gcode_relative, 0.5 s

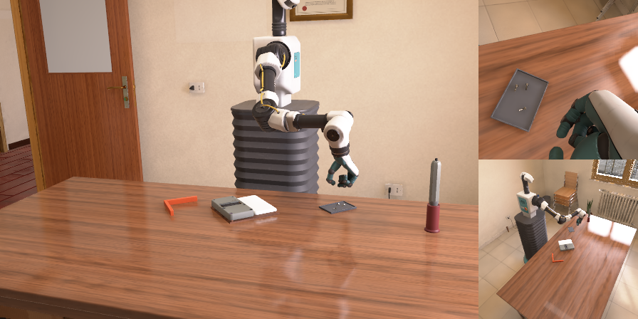R 357 -525 111, -40 -9 -91, 69 62 -37, 4, tips 17 33 106, 18 61 108, 6 44 74, -9 40 66, -21 39 60. Base. Camera 704 -2191 653, -38 89 -25, 92 38 -4

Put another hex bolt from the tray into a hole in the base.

G91 G1 X-3.2 Y23.6 Z-21.9 A4.5 B-5.8 C18.2 S3.7
